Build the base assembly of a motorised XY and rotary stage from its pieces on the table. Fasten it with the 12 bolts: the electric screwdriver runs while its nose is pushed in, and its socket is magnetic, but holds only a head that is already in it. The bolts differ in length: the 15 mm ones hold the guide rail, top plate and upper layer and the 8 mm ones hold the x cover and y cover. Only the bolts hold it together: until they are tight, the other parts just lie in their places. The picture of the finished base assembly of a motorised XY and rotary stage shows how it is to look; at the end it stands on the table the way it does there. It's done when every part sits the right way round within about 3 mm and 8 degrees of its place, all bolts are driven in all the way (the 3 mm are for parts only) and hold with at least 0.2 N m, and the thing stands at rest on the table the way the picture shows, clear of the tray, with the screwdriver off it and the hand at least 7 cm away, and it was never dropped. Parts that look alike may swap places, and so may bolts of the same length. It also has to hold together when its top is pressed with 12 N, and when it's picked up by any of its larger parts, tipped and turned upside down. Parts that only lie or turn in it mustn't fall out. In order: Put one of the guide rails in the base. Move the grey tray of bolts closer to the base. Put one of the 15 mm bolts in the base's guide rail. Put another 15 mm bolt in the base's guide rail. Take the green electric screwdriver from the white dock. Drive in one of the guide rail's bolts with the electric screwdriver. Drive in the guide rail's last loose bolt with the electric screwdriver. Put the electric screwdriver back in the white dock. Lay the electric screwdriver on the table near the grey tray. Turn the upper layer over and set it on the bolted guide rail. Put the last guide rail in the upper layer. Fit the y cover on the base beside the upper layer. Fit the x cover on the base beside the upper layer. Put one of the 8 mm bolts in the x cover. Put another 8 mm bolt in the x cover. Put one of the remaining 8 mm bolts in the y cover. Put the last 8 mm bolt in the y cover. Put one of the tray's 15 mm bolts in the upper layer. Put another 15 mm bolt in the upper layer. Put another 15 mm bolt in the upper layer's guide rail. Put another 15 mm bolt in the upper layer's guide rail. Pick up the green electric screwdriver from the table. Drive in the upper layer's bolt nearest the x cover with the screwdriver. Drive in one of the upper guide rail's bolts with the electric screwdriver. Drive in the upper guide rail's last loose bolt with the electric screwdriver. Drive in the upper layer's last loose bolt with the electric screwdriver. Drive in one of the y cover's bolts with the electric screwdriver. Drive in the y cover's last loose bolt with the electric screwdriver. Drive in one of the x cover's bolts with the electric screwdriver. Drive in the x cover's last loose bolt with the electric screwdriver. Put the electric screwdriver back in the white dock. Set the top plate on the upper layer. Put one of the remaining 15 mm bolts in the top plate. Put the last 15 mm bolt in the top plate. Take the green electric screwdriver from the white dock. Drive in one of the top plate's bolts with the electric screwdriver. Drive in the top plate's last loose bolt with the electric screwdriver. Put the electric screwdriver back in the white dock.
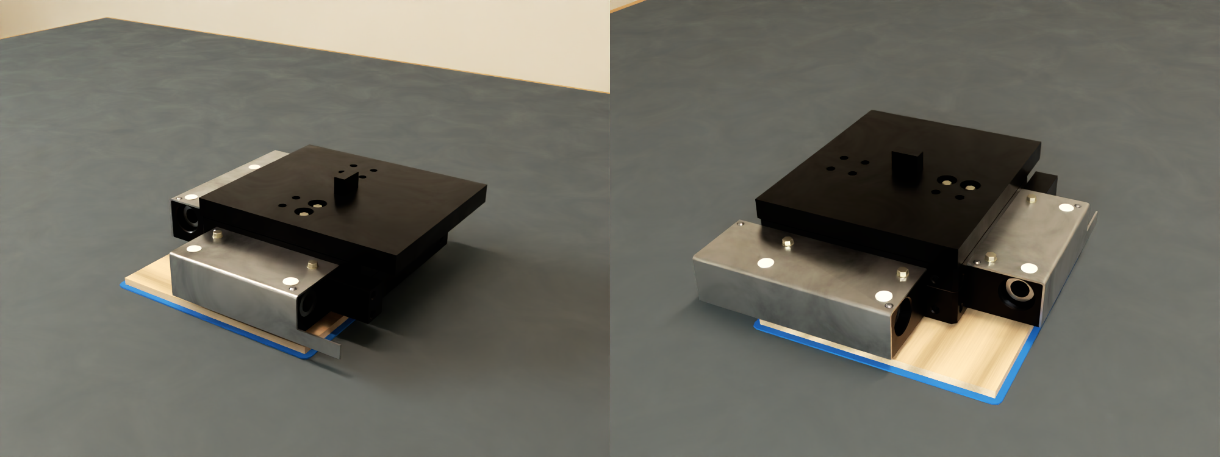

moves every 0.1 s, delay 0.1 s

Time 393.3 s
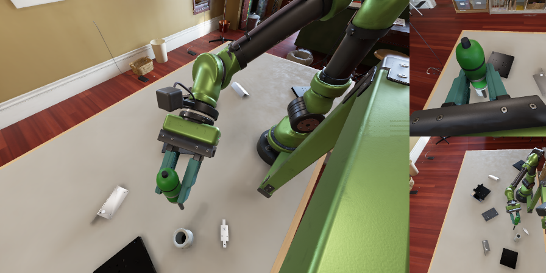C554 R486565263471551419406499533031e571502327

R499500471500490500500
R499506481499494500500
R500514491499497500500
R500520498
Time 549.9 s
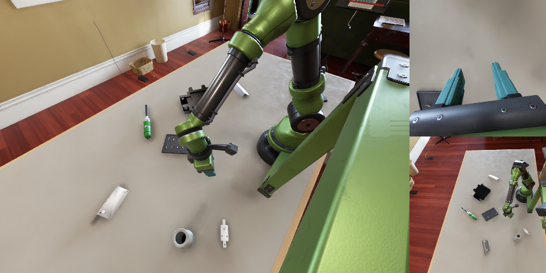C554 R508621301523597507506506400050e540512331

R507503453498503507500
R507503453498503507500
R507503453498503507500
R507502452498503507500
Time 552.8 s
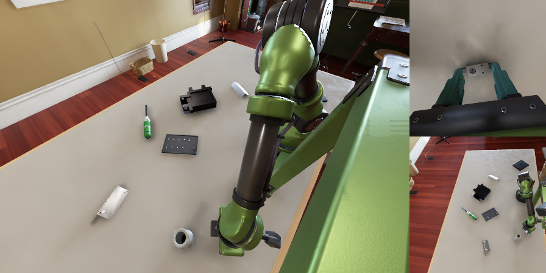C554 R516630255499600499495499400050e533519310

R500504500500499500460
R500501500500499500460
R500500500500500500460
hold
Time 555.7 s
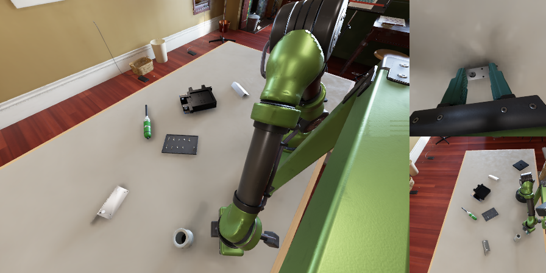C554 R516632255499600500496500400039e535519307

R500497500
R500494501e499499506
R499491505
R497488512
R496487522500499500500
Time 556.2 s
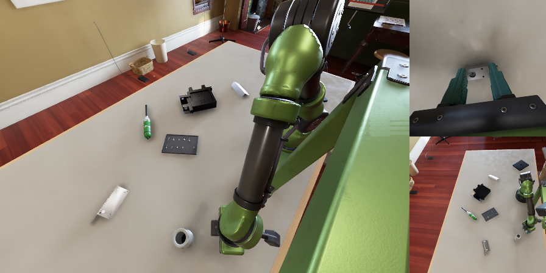C554 R516629256499600500496500400039e535518309

R494487531500498500500
R492490539500497500500
R491492545501497500500
R491494548501497500500
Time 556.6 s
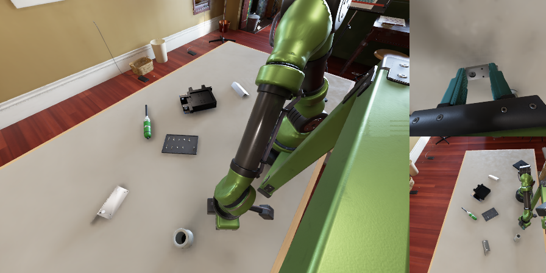C554 R513624269499600499499499400039e541512318

R490495548500497500500
R491495548500497500500
R491495548501497500500
R491495548501496500500
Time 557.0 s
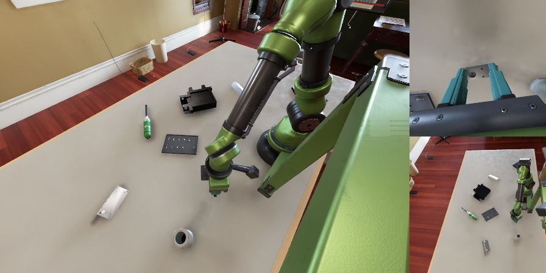C554 R509622290499600499504499400039e548508329

R491495548501496500500
R490495548501497500500
R490496547500497499500
R490496547500497500500
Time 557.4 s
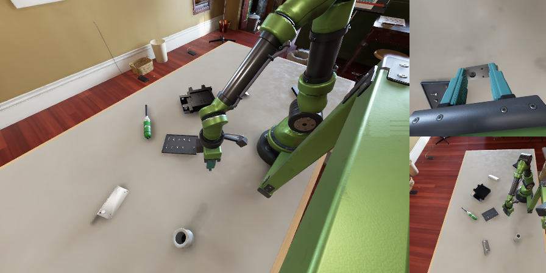C554 R505620312499600500509500400039e554506335

R490495548501497500500
R491495549501497500500
R492496548500497500500
R491497548500497500500
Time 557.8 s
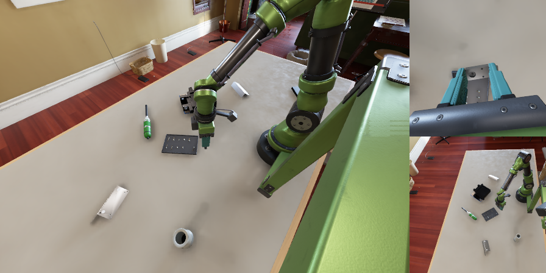C554 R500617336499600500514500401039e556506342

R491497548501496500500
R491497548501496500500
R491497548501497500500
R491497547500497500500
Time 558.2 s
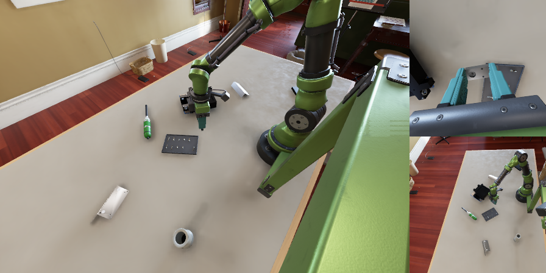C554 R497616355499600501519501402039e555508348

R491497548500497500500
R491498548501497500500
R491498548501497500500e496512525
R491499547500497501500
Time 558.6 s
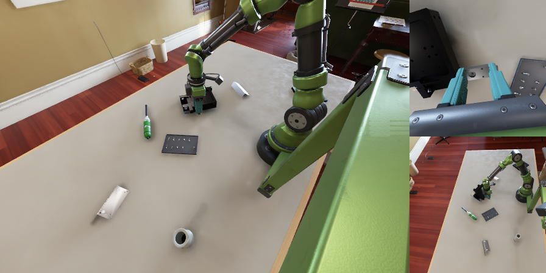C554 R493615376500600501523501403039e553512357

R492501545500497501500
R493505538501498500500
R494509529501498500500
R496511518
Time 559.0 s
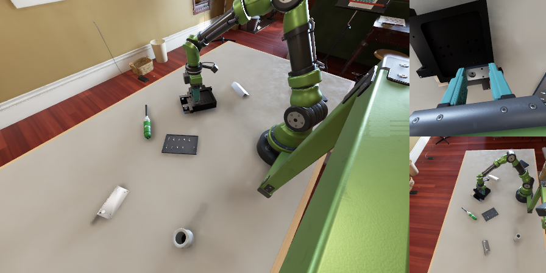C554 R489616396500600501527501404039e550518368

R498511510
R498508504
R499505500
hold
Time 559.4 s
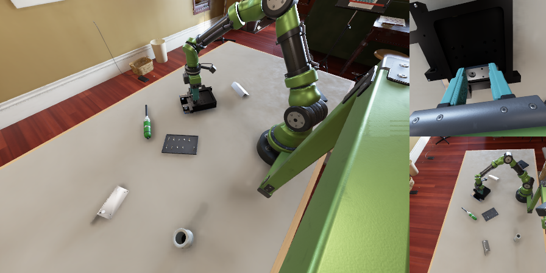C554 R488620401499600501528501404039e548522372

hold
hold
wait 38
R500501500499500500500
R501502500
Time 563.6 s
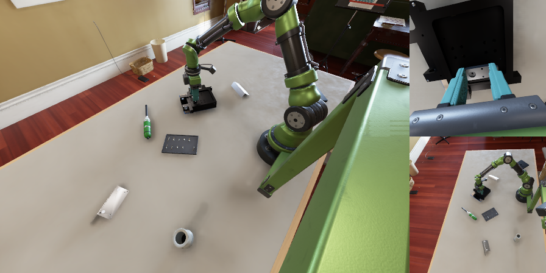C554 R488621401499600501528501404039e548522372

R501502500499500500500
hold
R500501500499500500500
hold
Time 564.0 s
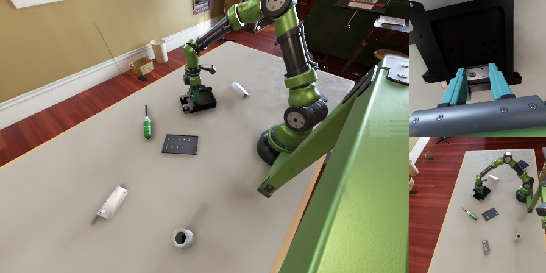C554 R488621401499600500528500404039e548523372

hold
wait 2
Re497499497
hold
hold
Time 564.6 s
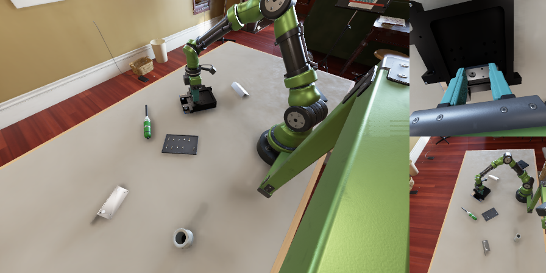C554 R488622401499600499528499404039e547523372

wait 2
R500502500
R500503500
hold
R500501500
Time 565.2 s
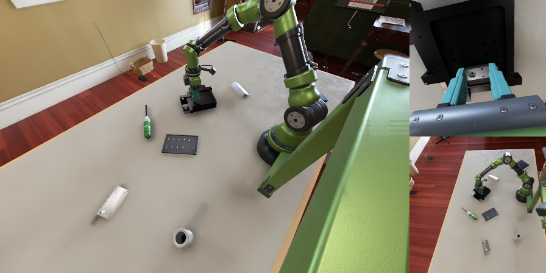C554 R488622401499600499528499404039e547523372

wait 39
R500501500500500500514
R500501500500500500508
hold
hold
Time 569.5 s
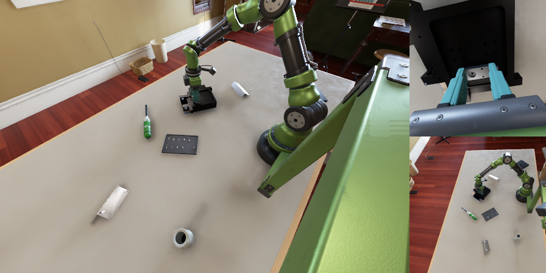C554 R488622401499600499528499404043e547523372

hold
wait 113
R500499500
R500497500
R500494500
